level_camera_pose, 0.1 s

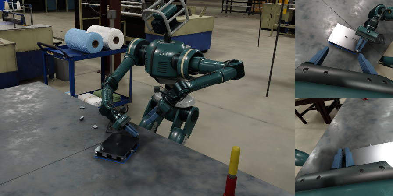R -36 754 1502, 79 53 -29, -35 0 -94, 10. L 33 607 1389, -66 74 10, 15 0 99, 90. Base. Camera 816, 1 34 94, 100 -3 0
R491689625579553471465500406010 L508652597434574510515500599090 B500500500

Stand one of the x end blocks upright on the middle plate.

R491689625579553471465500406000
